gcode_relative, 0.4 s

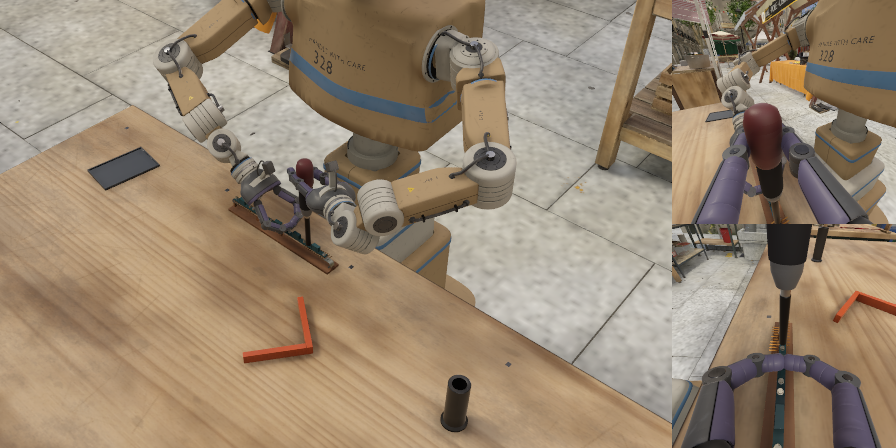R 373 92 56, 0 86 -50, 100 0 0, 0, tips 0 -6 130, 0 5 130. L 349 127 215, -45 -88 -14, -89 45 0, 13, tips 0 -7 150, 0 -37 157. Base. Camera 1220 992 1178, -55 -50 -67, -67 74 -1

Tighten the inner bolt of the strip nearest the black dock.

T2 G91 G1 X0.0 Y0.0 Z0.0 A0.0 B0.0 C0.0 S0.1
T2 M100 (thumb) 0.0 1.2 0.1
T2 M100 (index) 0.0 1.0 0.0
